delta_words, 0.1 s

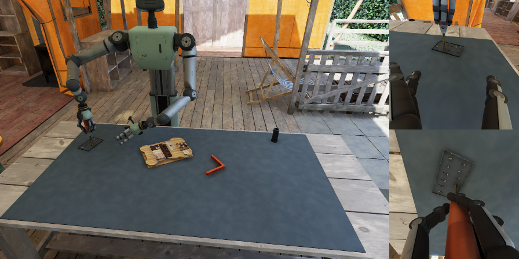R -719 859 1419, -1 99 -11, 100 2 5, 27, tips 0 -15 143, 23 -4 145, 0 30 146, -23 0 146. L -494 899 1447, -90 42 9, 10 0 99, 126, tips 0 76 145, 23 -102 130, 0 -74 147, -23 -102 129. Base. Camera 987, 0 52 86, 100 0 0

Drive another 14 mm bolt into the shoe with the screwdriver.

R right 0 ccw 4 close 15t500525486i500503501m500468487r500498499 L right 0t500500500i500498498m500500500 B500500500
